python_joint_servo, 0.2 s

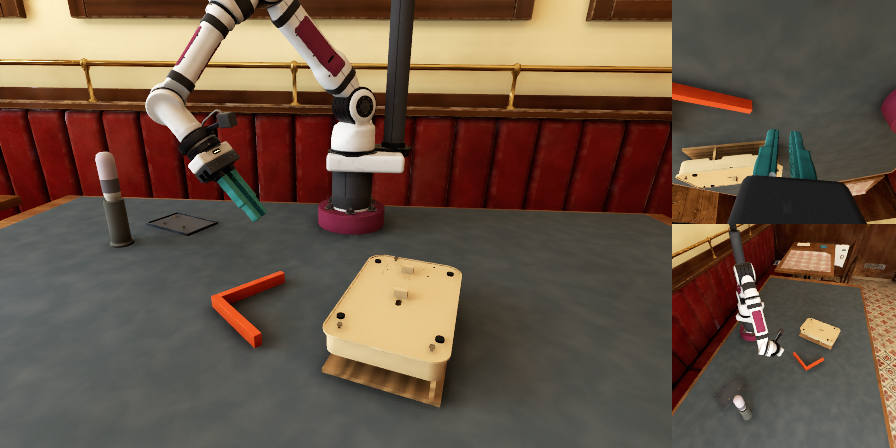R joints 53 39 104 4 83 19, 259 -172 110, 8 63 -77, -93 33 18, 10. Camera 898 12 334, -93 -5 -35, -6 100 1
arm.servo_j([0.933, 0.680, 1.819, 0.061, 1.447, 0.324])
arm.gripper.move(0.010)

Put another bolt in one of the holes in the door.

arm.servo_j([1.009, 0.655, 1.797, -0.013, 1.367, 0.415])
